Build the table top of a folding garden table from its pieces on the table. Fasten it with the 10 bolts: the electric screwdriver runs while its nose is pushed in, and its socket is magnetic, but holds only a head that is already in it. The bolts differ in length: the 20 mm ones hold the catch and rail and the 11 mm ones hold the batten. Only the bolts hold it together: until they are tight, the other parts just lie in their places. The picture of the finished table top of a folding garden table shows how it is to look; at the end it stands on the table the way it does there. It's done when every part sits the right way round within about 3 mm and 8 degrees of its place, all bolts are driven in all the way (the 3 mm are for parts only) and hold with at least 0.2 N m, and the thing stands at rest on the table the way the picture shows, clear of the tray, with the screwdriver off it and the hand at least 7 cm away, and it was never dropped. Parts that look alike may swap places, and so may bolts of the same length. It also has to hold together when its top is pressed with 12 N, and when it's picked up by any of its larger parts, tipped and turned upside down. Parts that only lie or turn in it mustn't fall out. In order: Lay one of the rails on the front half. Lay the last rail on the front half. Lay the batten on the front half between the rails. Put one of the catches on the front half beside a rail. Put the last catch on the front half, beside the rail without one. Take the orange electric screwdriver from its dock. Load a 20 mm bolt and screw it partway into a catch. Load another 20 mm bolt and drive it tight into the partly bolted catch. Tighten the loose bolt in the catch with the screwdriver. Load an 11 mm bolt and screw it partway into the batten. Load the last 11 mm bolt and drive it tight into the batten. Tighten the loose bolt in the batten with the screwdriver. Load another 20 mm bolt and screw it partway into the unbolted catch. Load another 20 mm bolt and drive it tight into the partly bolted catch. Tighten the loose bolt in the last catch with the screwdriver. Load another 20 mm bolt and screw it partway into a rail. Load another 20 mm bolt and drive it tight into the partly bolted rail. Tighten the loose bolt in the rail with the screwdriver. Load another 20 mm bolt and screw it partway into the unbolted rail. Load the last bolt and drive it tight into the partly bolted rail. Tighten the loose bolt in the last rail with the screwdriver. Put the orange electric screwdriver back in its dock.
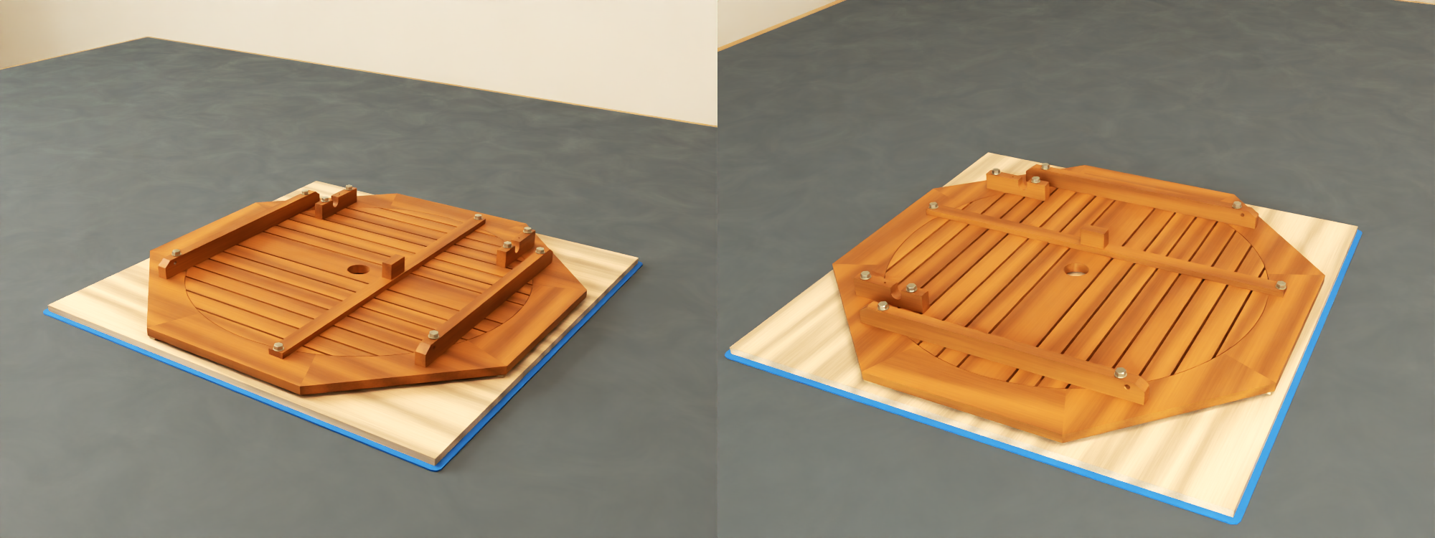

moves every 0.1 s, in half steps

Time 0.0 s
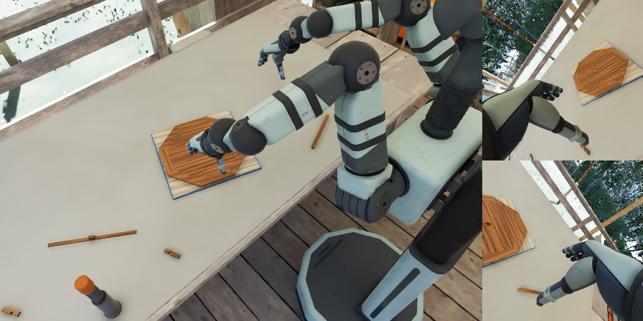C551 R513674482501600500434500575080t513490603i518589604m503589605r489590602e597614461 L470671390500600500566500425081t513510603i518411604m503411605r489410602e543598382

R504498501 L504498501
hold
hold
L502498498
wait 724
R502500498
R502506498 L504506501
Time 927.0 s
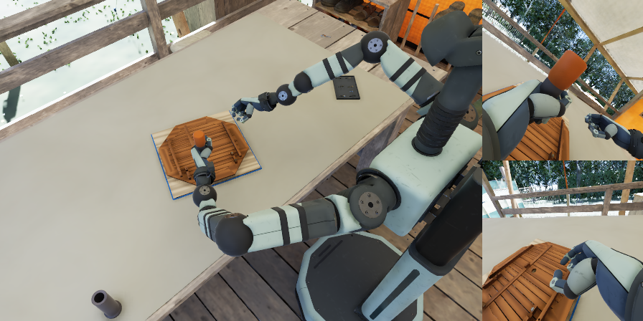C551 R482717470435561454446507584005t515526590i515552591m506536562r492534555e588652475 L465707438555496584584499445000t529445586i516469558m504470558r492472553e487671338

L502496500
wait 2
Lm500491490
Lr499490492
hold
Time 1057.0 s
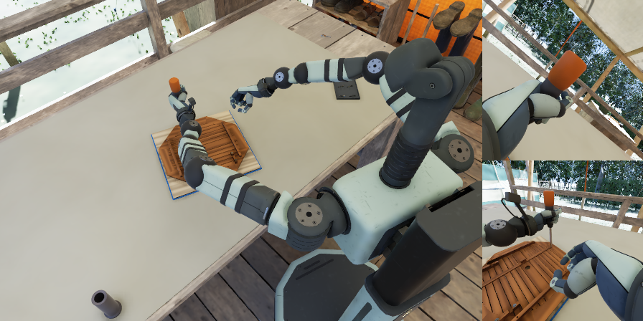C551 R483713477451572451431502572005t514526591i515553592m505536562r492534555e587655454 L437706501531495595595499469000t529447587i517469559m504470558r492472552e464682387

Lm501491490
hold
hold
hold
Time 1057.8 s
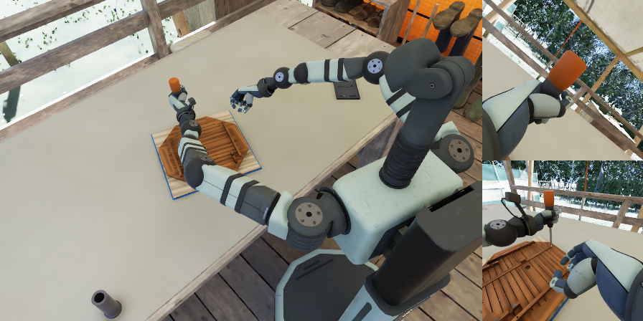C551 R483713477451572451431502572005t514526591i515553592m505536562r492534555e587655454 L437706501531495595595499469000t529447587i517469559m505470558r492472552e464682387

hold
hold
hold
hold
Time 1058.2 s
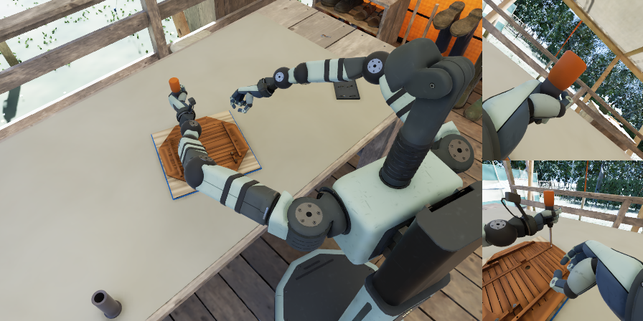C551 R483713477451572451431502572005t514526591i515553592m505536562r492534555e587655454 L437706501531495595595499469000t529447587i517469558m505470558r492472552e464682387

hold
hold
Lm500491490
hold
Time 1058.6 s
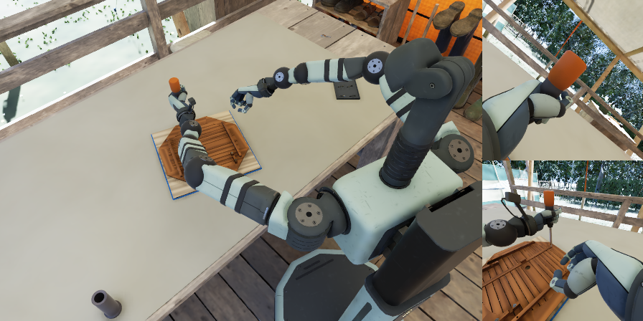C551 R483713477451572451431502572005t514526591i515553592m505536562r492534555e587655454 L437706501531495595595499469000t529447587i517469559m505470558r492472552e464682387

hold
hold
hold
Lr500490493
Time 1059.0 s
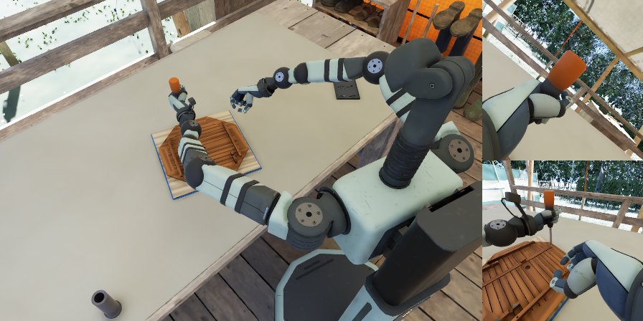C551 R483713477451572451431502572005t514526591i515553592m505536562r492534555e587655454 L437706501531495595595499469000t529447587i517469559m505470558r492472552e464682387

hold
Lm499491489
hold
hold
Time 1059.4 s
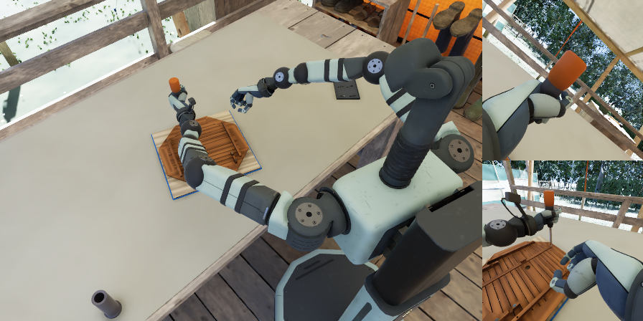C551 R483713477451572451431502572005t514526591i515553592m505536562r492534555e587655454 L437706501531495595595498469000t529447587i517469559m504470558r493472553e464682387

Lr499490492
Lm500491489
hold
hold
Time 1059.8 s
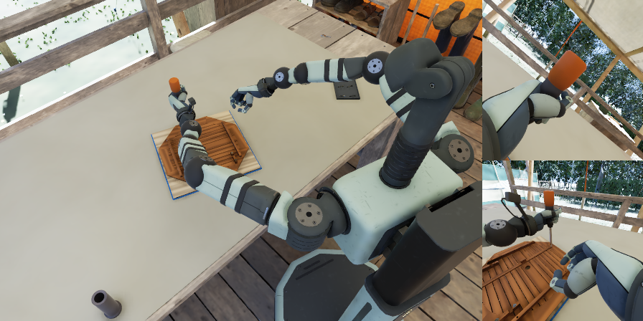C551 R483713477451572451431502572005t514526591i515553592m505536562r492534555e587655454 L437706501531495595595498469000t529447587i517469559m504470558r492472552e464682387

Lm501491489
hold
hold
hold
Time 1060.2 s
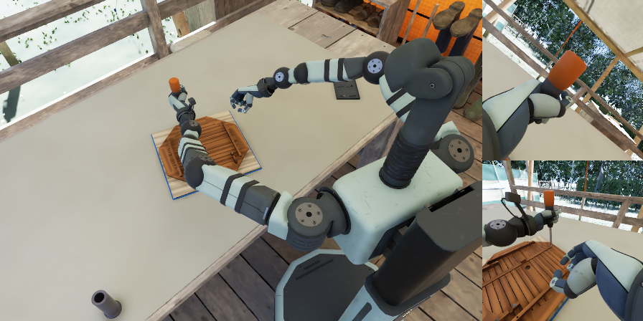C551 R483713477451572451431502572005t514526591i515553592m505536562r492534555e587655454 L437706501531495595595499469000t529447587i517469558m505470558r492472552e464682387

hold
hold
hold
L504498497
hold
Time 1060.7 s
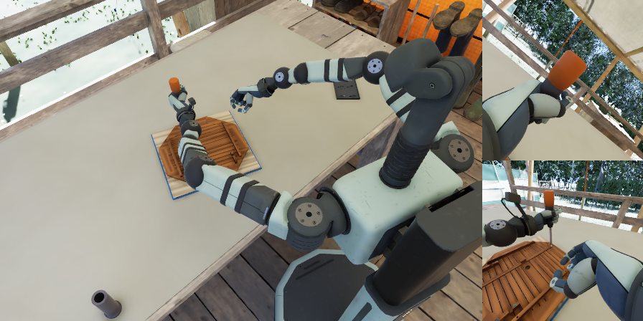C551 R483713477451572451431502572005t514526591i515553592m505536562r492534555e587655454 L437706501531495595595499469000t529447587i517469558m505470558r492472552e464682387

L502500498
hold
L504498499
L504498499m500491490
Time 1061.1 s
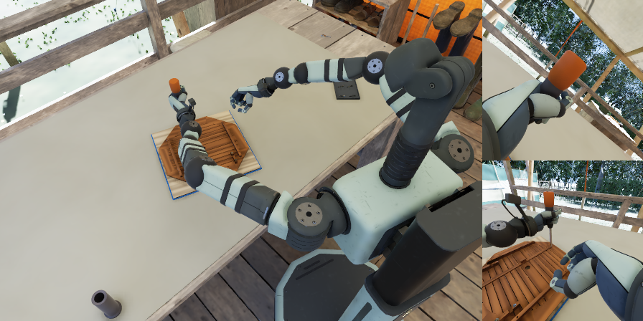C551 R483713477451572451431502572005t514526591i515553592m505536562r492534555e587655454 L437706501531495595595499469000t529447587i517469558m505470558r492472552e464682387

hold
L504498499
L504498499
L504500499
hold
